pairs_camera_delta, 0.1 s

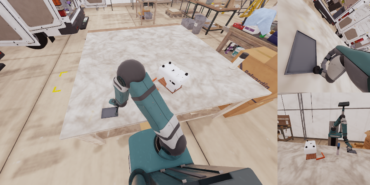R -211 119 849, 7 43 90, -87 -41 26, 0, tips 18 40 105, 19 54 107, 7 45 63. Base. Camera 788, 0 -59 -80

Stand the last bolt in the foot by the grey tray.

position x=+15 y=-7 z=+1 rotation rx=+0.9 ry=+1.0 rz=-3.1 grip=+1 thumb thumb_x=+0 thumb_y=+3 thumb_z=-1 index index_x=+0 index_y=-3 index_z=-2 middle middle_x=+0 middle_y=-1 middle_z=+1 | base forward=+0 left=+0 turn_left=+0.0
